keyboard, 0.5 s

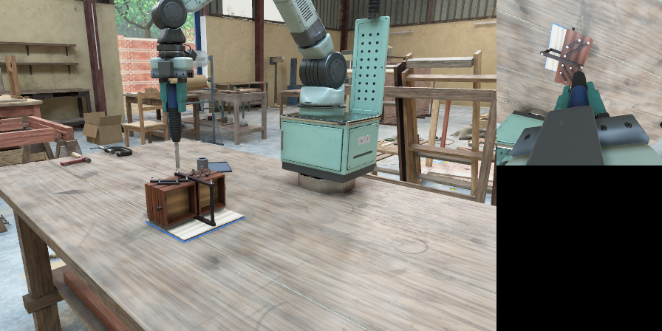R -190 94 942, 0 100 0, -97 0 24, 31. Camera 389, 0 26 97, 100 1 0

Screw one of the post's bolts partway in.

> a9 f1 w15 x31
